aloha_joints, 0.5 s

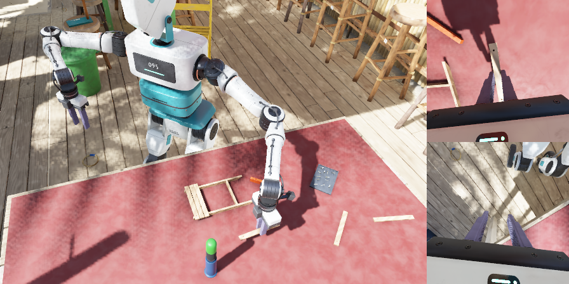R joints 103 67 -104 124 93 -86 57, 370 -280 168, 0 0 -100, 0 100 0, 50. L joints 56 71 -61 57 83 -81 -57, 432 633 58, 1 0 -100, 66 75 1, 17. Torso joints 355. Base. Camera 1082 735 1186, -63 -30 -72, -45 89 1
[0.981, 1.247, -1.064, 0.998, 1.449, -1.421, -1.000, 0.13, 1.804, 1.161, -1.810, 2.162, 1.631, -1.502, 0.986, 0.39, 0.355, 0.000, 0.000, 0.000]

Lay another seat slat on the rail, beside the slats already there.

[0.929, 1.396, -1.032, 1.523, 1.472, -1.467, -0.409, 0.00, 1.804, 1.162, -1.810, 2.163, 1.630, -1.502, 0.986, 0.39, 0.355, 0.000, 0.000, 0.000]
